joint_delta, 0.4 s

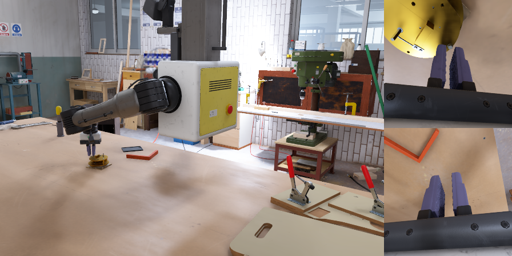R joints 73 58 -64 106 89 -106 66, 489 -331 261, -8 3 -100, -35 -94 0, 14. L joints 71 12 -86 63 74 -82 5, 617 48 63, 0 0 -100, 72 69 0, 10. Torso joints 312. Base. Camera -724 1059 557, 57 -79 -22, -81 -59 1

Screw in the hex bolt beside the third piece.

R499500500500500501500500 L481509539500469482985501
